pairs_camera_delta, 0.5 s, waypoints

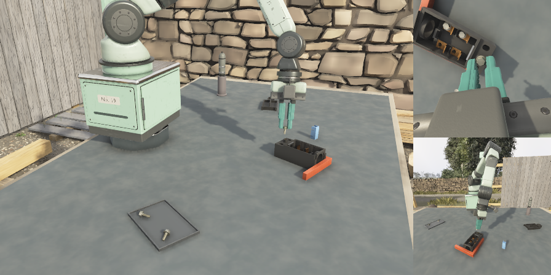R 230 -39 1036, -4 98 19, -99 -6 12, 14. Camera 476, -1 -92 -40

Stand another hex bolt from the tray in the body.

position x=+19 y=+13 z=+31 rotation rx=-3.4 ry=-5.0 rz=-3.7 grip=-5
